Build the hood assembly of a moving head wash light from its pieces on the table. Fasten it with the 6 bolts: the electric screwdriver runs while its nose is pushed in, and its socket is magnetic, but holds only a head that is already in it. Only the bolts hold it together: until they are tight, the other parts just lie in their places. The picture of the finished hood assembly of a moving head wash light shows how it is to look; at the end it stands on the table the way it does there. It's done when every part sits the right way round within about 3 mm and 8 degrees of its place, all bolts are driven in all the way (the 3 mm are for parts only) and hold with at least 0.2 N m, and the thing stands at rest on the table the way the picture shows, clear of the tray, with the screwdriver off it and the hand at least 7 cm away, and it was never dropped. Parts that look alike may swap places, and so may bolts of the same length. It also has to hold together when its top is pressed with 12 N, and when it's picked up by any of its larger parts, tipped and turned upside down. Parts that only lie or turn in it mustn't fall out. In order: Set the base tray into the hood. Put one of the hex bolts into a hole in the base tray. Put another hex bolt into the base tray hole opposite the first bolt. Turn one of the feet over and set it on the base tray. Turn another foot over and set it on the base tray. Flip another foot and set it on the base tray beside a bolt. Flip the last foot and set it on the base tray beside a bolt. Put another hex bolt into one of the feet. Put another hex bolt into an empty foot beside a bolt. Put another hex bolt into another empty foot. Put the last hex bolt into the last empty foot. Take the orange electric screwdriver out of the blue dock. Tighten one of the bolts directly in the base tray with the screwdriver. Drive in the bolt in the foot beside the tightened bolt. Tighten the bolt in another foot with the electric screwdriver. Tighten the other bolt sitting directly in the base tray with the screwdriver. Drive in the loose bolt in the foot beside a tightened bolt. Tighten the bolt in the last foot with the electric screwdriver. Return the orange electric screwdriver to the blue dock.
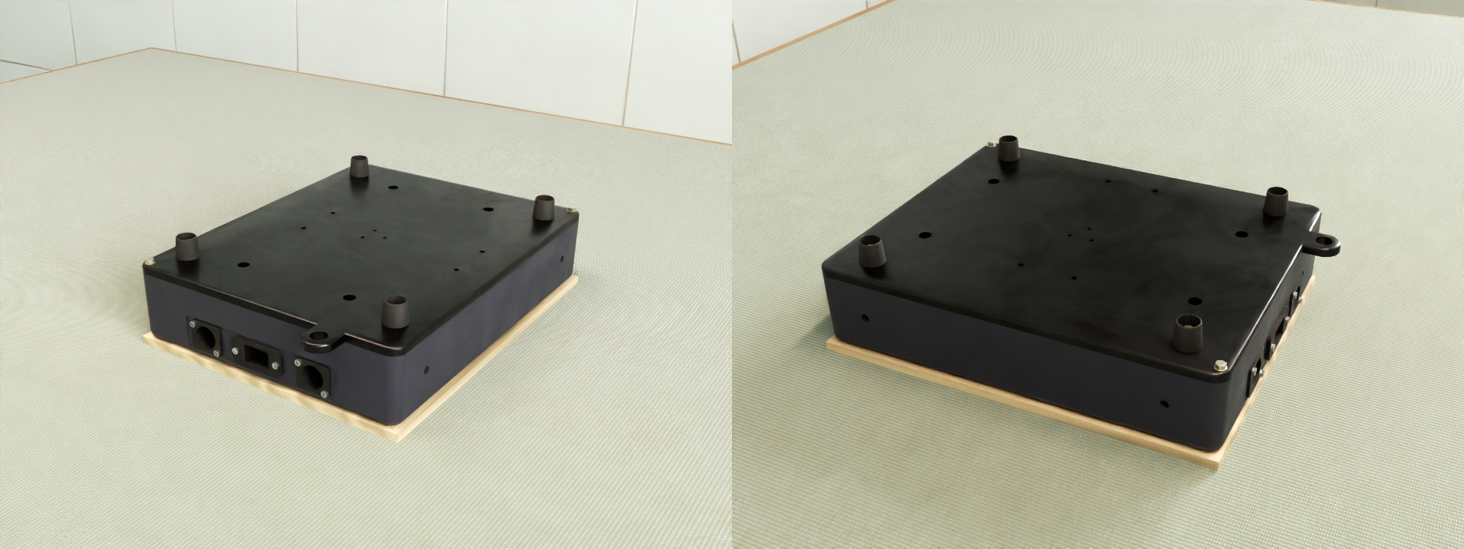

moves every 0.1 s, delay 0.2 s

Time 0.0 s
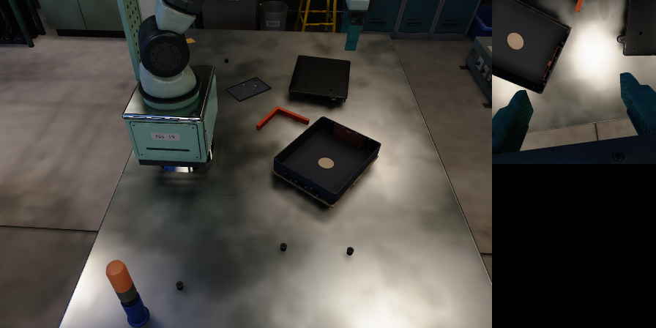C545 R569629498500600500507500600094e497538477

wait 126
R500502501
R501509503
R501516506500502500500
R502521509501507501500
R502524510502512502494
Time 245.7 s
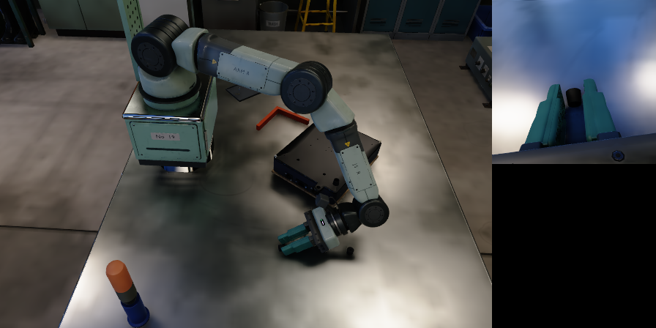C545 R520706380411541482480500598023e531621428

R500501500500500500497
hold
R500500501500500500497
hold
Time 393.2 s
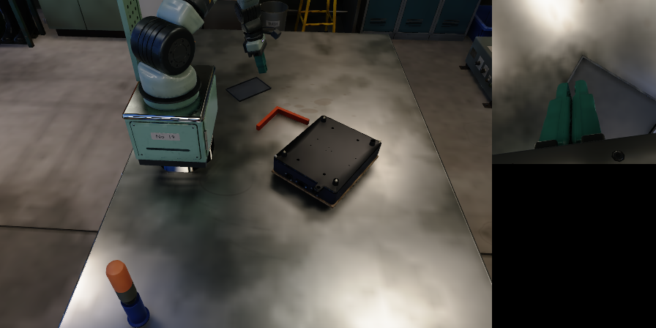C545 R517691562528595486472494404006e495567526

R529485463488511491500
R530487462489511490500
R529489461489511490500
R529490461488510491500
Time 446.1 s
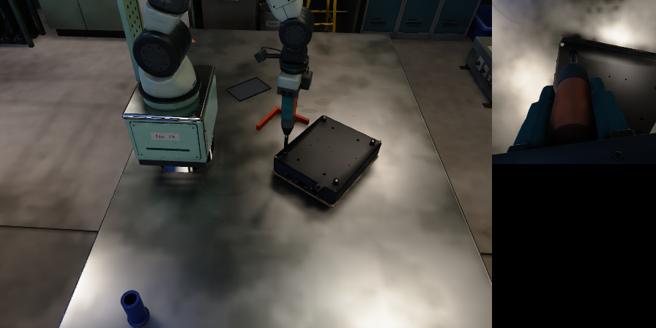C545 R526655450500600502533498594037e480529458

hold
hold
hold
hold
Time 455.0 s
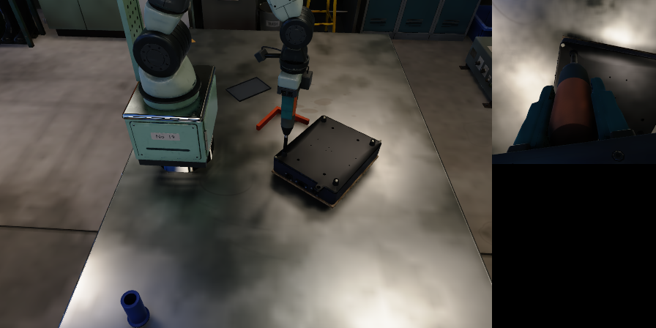C545 R526655450499600500533500594037e481529458

R500499500
R500499500
hold
hold
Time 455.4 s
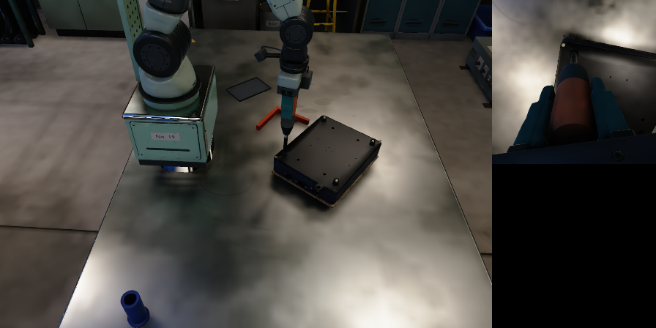C545 R526655450499600500533500594037e480529458

hold
hold
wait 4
R500501500
R500502500
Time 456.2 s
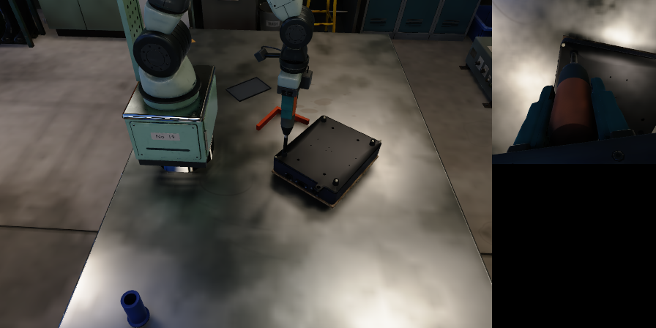C545 R526655450499600500533500594037e481529458

R499503500
R499503500
R500503500
R500503500
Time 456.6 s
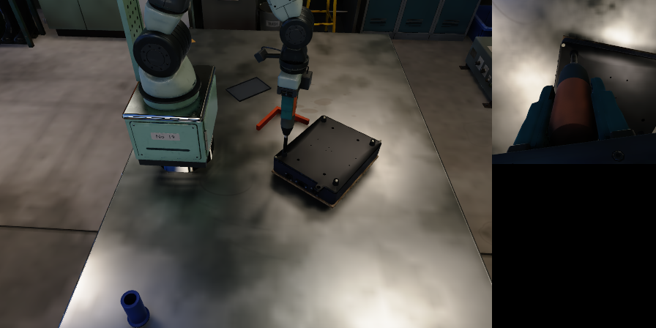C545 R526655450500600500533500594037e481529458

hold
R499503500
hold
hold
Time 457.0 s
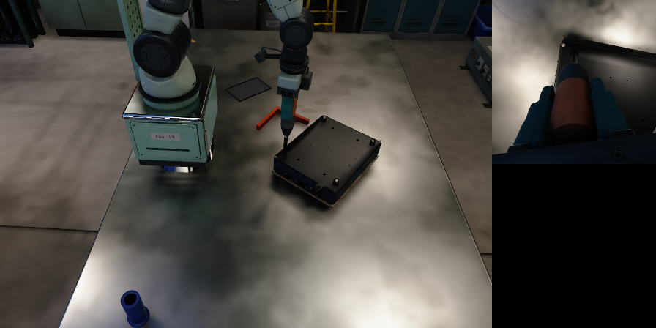C545 R526655450499600500533500594037e481529458

hold
R500503500
hold
hold
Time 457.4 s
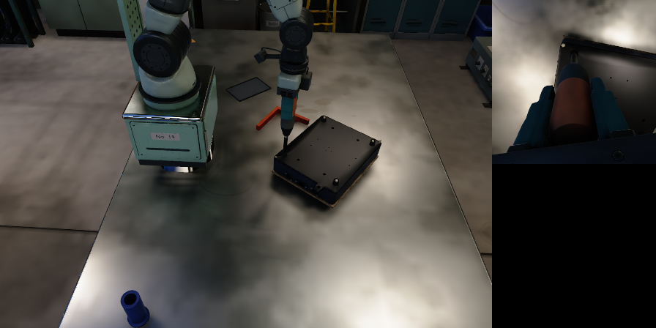C545 R526656450499600500533500594037e481529458

hold
hold
R499503500
hold
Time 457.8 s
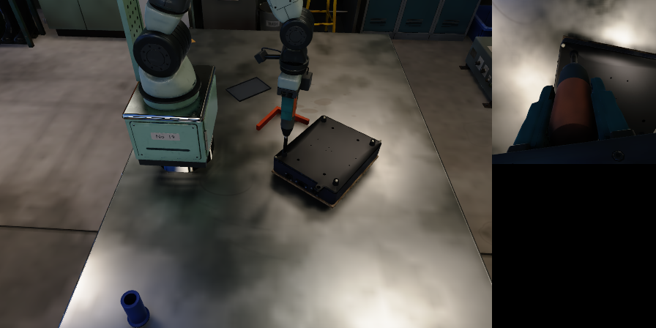C545 R526656450499600500533500594037e482529458

hold
hold
hold
R500503500
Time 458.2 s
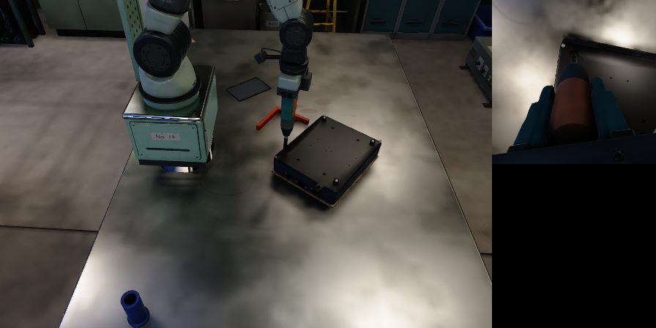C545 R526656450500600500533500594037e482529458

hold
hold
hold
hold
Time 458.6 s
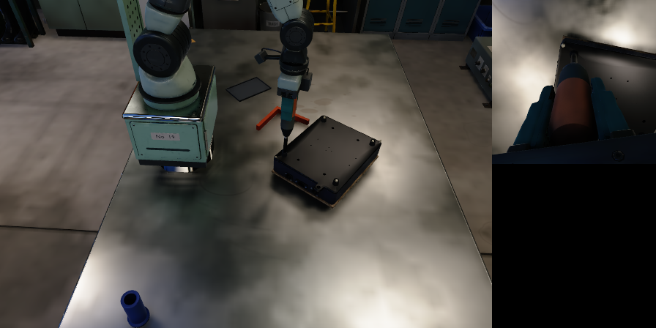C545 R526656450499600500533500594037e482529458

R499503500
hold
hold
hold
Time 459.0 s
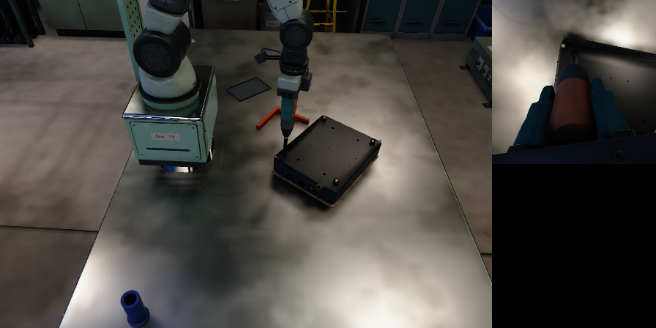C545 R526656450499600500533500594037e482529458

hold
R500503500
hold
hold
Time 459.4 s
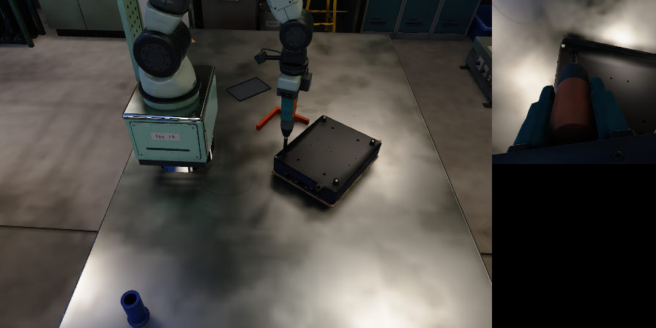C545 R526656450499600500533500594037e482529458

hold
R499503500
hold
hold
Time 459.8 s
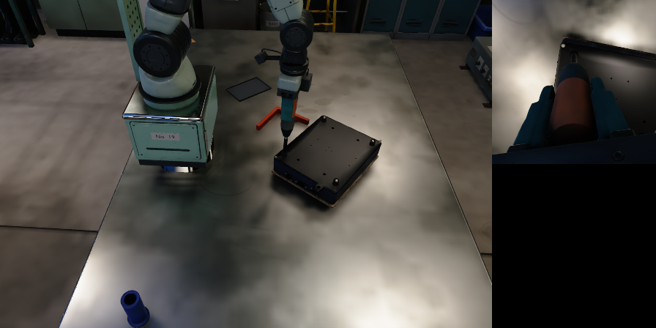C545 R526656450499600500533500594037e482529458

hold
hold
hold
R500503500
